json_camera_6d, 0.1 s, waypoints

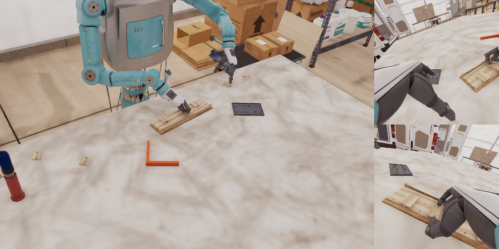R -16 -68 1714, 33 55 76, 66 44 -61, 22, tips 17 21 107, 17 71 108, 6 45 63. L 178 -241 1788, -38 84 39, -58 -55 60, 72, tips 15 12 123, 15 -106 123, 6 -44 74. Base. Camera 1060, 6 -77 -64
{"right": {"position": [-0.016, -0.068, 1.714], "rotation": [0.676, -0.703, 0.219, 0.659, 0.445, -0.607], "gripper": 0.022, "thumb": [0.017, 0.021, 0.107], "index": [0.017, 0.071, 0.108], "middle": [0.006, 0.045, 0.063]}, "left": {"position": [0.178, -0.241, 1.788], "rotation": [-0.715, -0.003, -0.699, -0.584, -0.546, 0.600], "gripper": 0.072, "thumb": [0.015, 0.012, 0.123], "index": [0.015, -0.106, 0.123], "middle": [0.006, -0.044, 0.074]}, "base": [0.000, 0.000, 0.000]}

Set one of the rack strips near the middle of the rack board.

{"right": {"position": [-0.016, -0.067, 1.716], "rotation": [0.678, -0.701, 0.221, 0.659, 0.446, -0.605], "gripper": 0.007, "thumb": [0.017, 0.026, 0.106], "index": [0.018, 0.065, 0.106], "middle": [0.006, 0.045, 0.062]}, "left": {"position": [0.178, -0.241, 1.788], "rotation": [-0.715, 0.004, -0.699, -0.582, -0.555, 0.593], "gripper": 0.071, "thumb": [0.015, 0.012, 0.123], "index": [0.016, -0.105, 0.124], "middle": [0.006, -0.044, 0.074]}, "base": [0.000, 0.001, 0.000]}
